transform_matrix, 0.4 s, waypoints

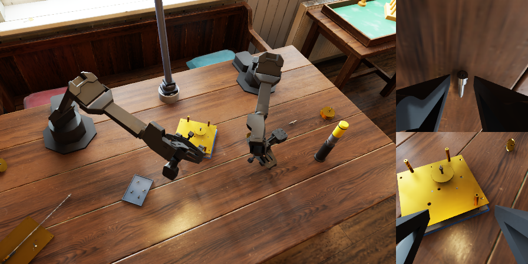R 391 -56 134, -42 61 -68, 82 57 0, 60. L 497 223 19, -3 42 -91, -100 -7 0, 22. Camera 937 -359 1001, -54 31 -78, 42 91 7
right matrix: -0.383 0.824 -0.417 0.391 0.559 0.566 0.606 -0.056 0.736 -0.001 -0.677 0.134; gripper: 0.060
left matrix: 0.061 -0.998 -0.028 0.497 -0.903 -0.067 0.423 0.223 -0.424 0.000 -0.906 0.019; gripper: 0.022

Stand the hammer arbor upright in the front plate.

right matrix: -0.383 0.824 -0.417 0.391 0.558 0.566 0.606 -0.056 0.736 -0.001 -0.677 0.134
left matrix: 0.062 -0.998 -0.025 0.497 -0.907 -0.067 0.416 0.222 -0.417 -0.003 -0.909 0.020
